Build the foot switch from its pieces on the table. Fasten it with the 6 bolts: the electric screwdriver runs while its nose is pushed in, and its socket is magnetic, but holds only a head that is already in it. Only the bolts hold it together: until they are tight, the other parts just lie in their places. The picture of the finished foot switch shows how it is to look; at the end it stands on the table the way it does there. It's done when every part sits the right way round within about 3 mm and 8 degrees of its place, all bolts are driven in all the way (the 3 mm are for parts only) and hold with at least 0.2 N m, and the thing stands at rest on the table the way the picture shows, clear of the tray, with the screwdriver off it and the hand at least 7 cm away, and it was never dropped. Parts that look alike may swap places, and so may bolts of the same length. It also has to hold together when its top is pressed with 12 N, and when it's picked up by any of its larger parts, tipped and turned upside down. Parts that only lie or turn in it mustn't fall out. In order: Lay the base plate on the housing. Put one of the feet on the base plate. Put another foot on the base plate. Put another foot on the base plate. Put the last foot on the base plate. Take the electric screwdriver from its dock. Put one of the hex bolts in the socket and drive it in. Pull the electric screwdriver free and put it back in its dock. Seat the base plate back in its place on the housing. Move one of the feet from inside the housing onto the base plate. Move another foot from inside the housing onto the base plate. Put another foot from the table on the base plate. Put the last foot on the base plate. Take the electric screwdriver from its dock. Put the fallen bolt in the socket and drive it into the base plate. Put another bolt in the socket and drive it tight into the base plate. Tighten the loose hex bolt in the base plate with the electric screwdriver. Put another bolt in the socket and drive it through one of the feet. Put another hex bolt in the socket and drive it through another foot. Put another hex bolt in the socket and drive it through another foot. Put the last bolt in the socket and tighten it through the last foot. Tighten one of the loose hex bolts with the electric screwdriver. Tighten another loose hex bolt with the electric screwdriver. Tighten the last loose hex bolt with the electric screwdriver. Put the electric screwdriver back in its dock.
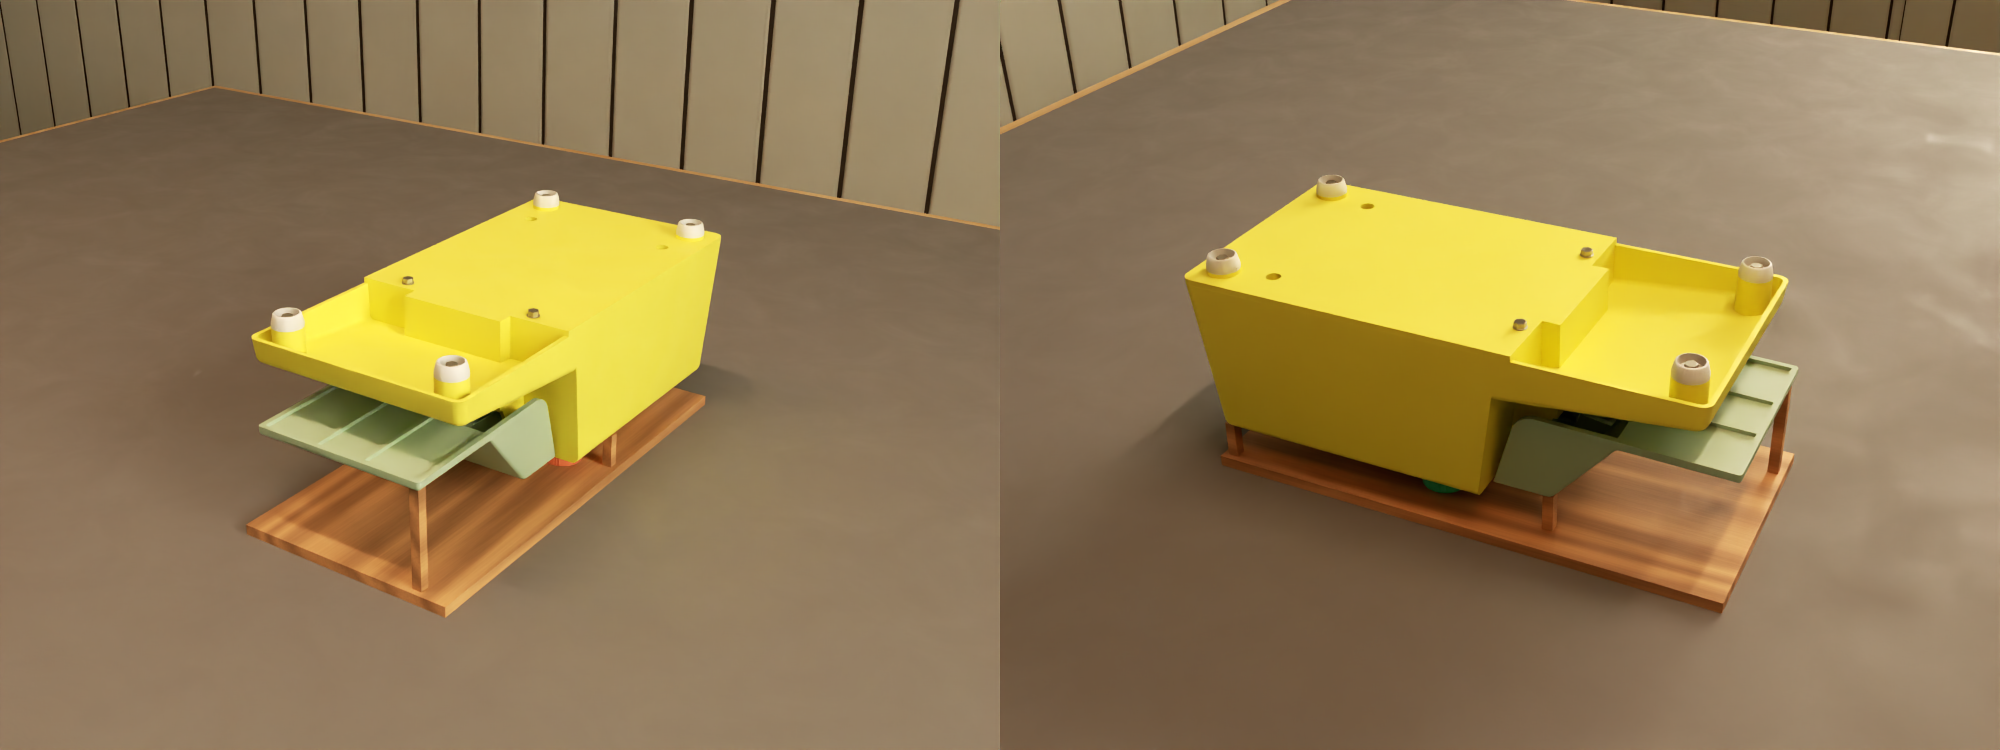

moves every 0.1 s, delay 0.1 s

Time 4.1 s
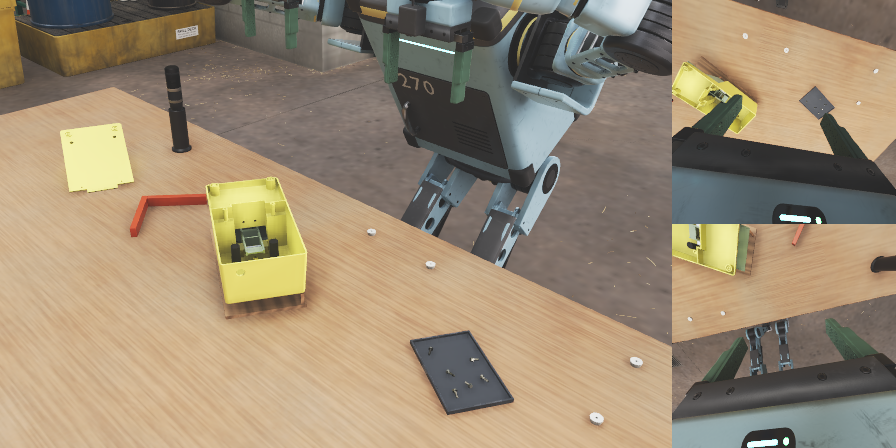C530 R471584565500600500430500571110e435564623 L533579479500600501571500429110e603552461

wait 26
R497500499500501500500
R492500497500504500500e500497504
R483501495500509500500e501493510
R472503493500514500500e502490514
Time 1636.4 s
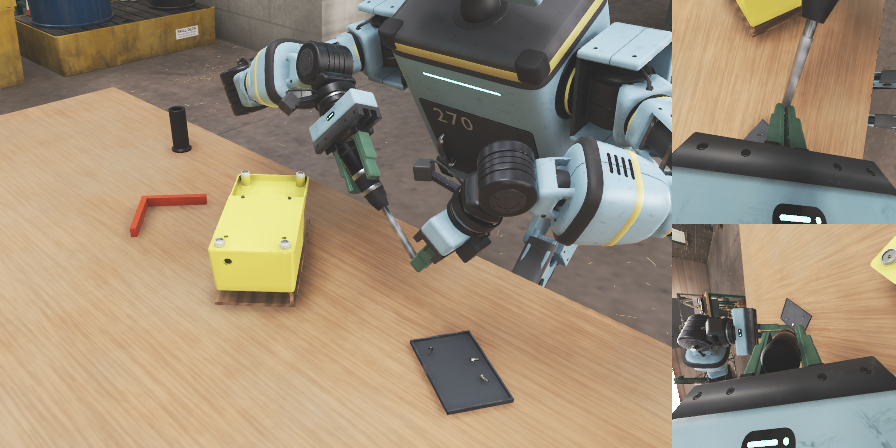C530 R513610466527559424441573534032e459608568 L532634450461583540571499571003e629601432

hold
R502501499499500499500 L498498502
hold
hold
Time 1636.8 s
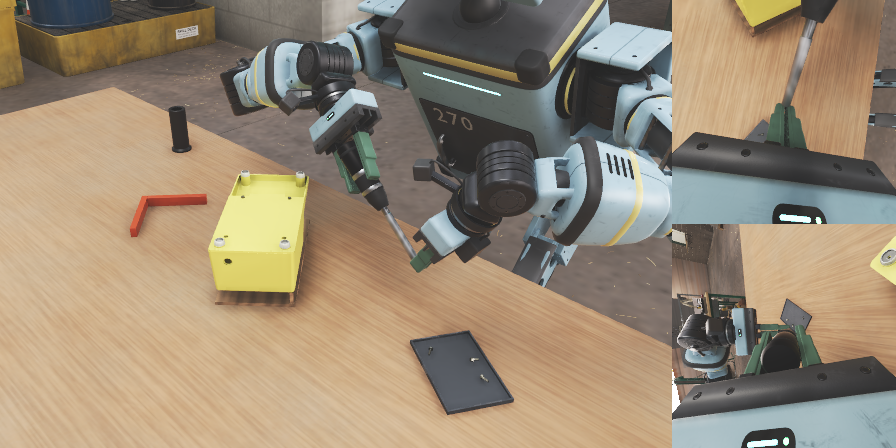C530 R512610466527559424441573535032e459608568 L532635450462584539571499570003e629601432

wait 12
R501499499
R500498500 L498498503501500501514
R500498501 L498498503501500501512
R501499500
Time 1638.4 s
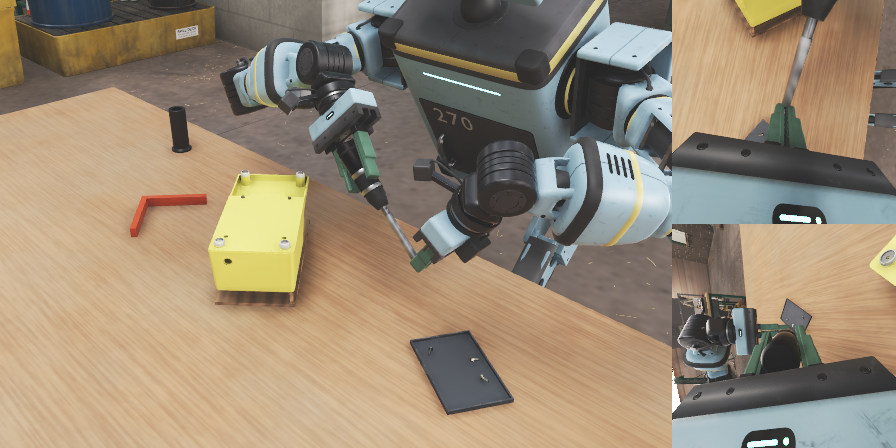C530 R512610467527559424441573534032e458608568 L532634450461583540571499570008e629601432

L500500500
hold
hold
hold
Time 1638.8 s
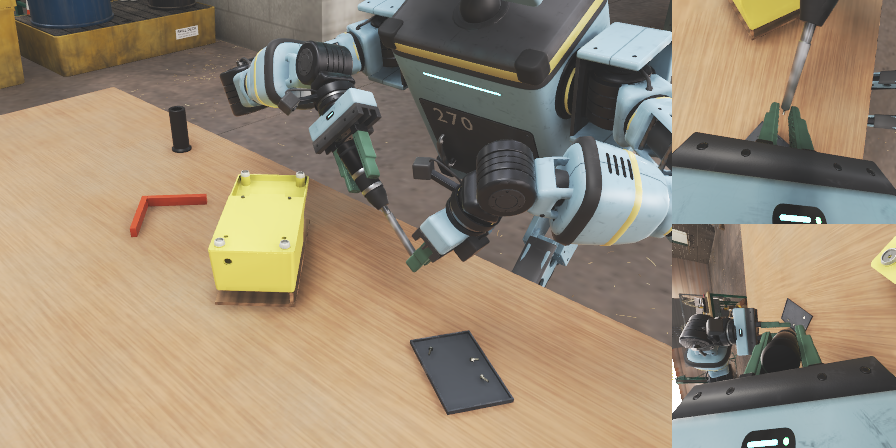C530 R512610466528558423441573534032e458608568 L531634451461583540571500570015e629601432

hold
hold
hold
hold
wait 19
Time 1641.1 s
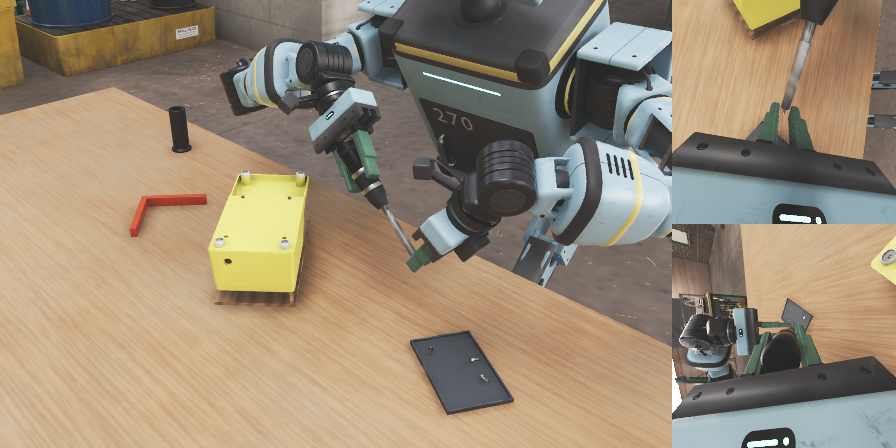C530 R512610467528558423441573534032e458608568 L531634451461583540571500570015e629601432

hold
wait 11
R499498501
R497497503 L501502499
R492493506501500502500 L497502498
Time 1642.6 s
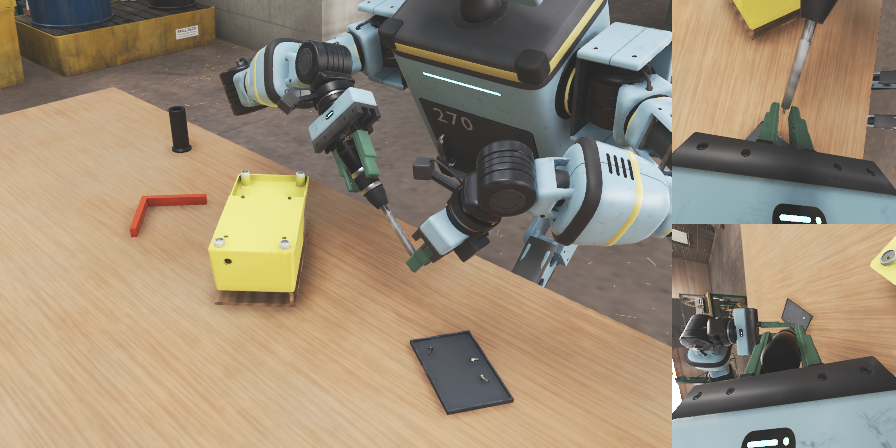C530 R512610467528558423441573534032e458608569 L531634451461583540571500570015e629601432

R486489510503500504500 L491499499
R477484515506500507500 L481495502e481495499
R469480521508500510500 L472492505
R466477528509500513500 L463488510499500500503
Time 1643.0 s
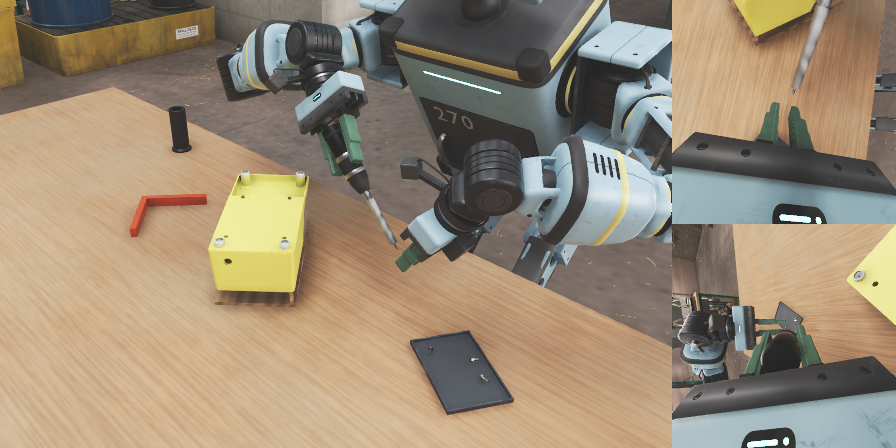C530 R504604472523565428435566539032e456602572 L526633451461583540571499570015e625601431

R467478534511500514500 L459487514
R470477539512499515500 L456485517500500500497
R473480543513499515500 L456486518
R478483547513499514500 L455488518500500500497
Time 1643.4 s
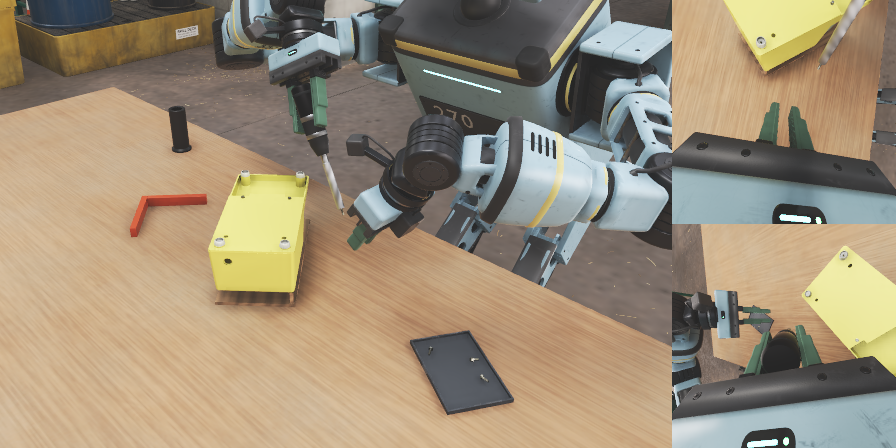C530 R491595487508580440423543547032e453588579 L508627457461583540571499570015e607599432

R483486550514498513500 L454489518
R488492551514498513500 L454493519500499501497
R493498550513498513500e499482522 L455498519
R497504545512498511500e500481524 L457505518e460494520
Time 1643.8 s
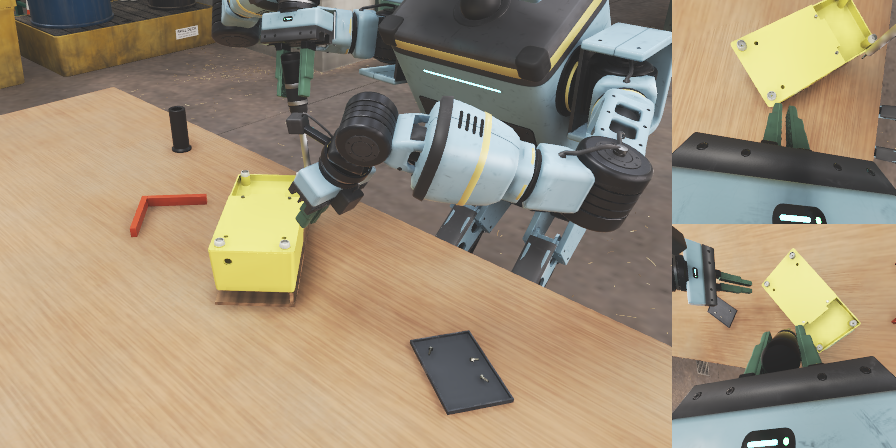C530 R484590509492590457416517552032e452578588 L488624465461583540571499570008e587596438

R500507537510499508500e501481522 L460511516499500500500
R501508525507500505500e501485517 L466514512
R501509514504500503500e501492511 L475520509
R501505505 L484516506
